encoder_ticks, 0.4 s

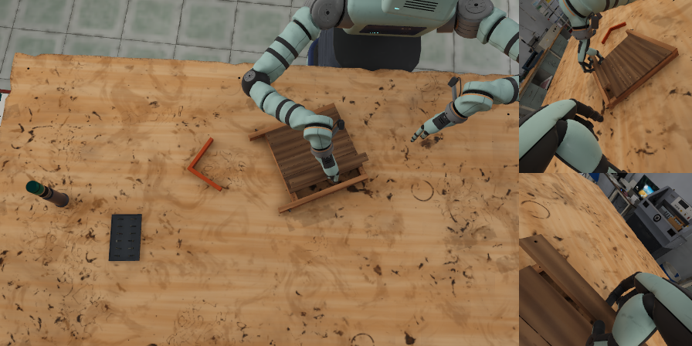R joints 77 59 -28 102 100 -102 57, 628 -191 91, -8 3 -100, 91 41 -6, 13, tips 14 22 90, 14 57 91, 5 38 53. L joints 119 71 -69 114 127 -82 42, 513 91 173, -8 11 -99, -57 81 14, 61, tips 13 11 103, 13 -89 104, 5 -36 62. Torso joints 79. Base. Camera 1000 -395 1466, -25 -1 -97, -5 100 1
2919,2723,1727,3206,3183,882,2699,13,14,22,90,14,57,91,5,38,53,3403,2858,1261,3349,3488,1111,2525,61,13,11,103,13,-89,104,5,-36,62,79,0,0,2048

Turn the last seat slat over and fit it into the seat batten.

2924,2747,1729,3217,3228,867,2715,0,15,32,87,16,46,86,5,38,53,3403,2856,1261,3347,3489,1110,2524,60,13,10,103,13,-89,103,5,-37,62,79,0,0,2048
